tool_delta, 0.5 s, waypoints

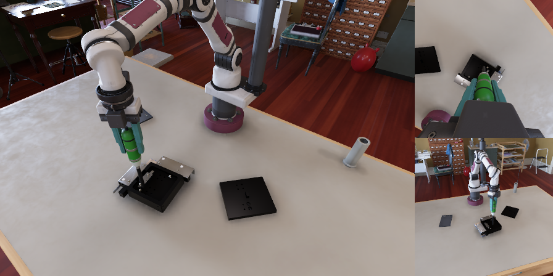R -180 419 409, 0 100 0, -100 0 1, 31. Camera 652, 1 68 73, 100 -1 0

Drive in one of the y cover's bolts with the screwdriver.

R463559516499499522469
